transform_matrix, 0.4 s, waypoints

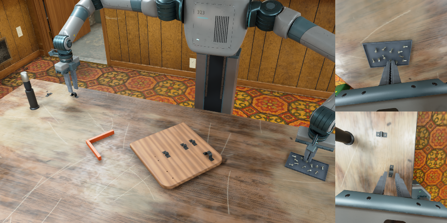R 342 -691 50, 0 0 -100, -99 17 0, 30. L 478 488 18, -31 4 -95, -14 -99 0, 3. Base. Camera 1486 259 857, -77 -28 -57, -33 94 -1
right matrix: -0.172 -0.985 -0.003 0.342 -0.985 0.172 0.005 -0.691 -0.004 0.004 -1.000 0.050; gripper: 0.030
left matrix: 0.940 -0.135 -0.314 0.478 -0.130 -0.991 0.039 0.488 -0.316 0.004 -0.949 0.018; gripper: 0.003
base: 0.000 0.000 0.000

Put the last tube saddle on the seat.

right matrix: -0.172 -0.985 -0.003 0.343 -0.985 0.172 0.005 -0.696 -0.004 0.004 -1.000 0.014
left matrix: 0.940 -0.135 -0.313 0.479 -0.130 -0.991 0.038 0.488 -0.315 0.005 -0.949 0.018; gripper: 0.000
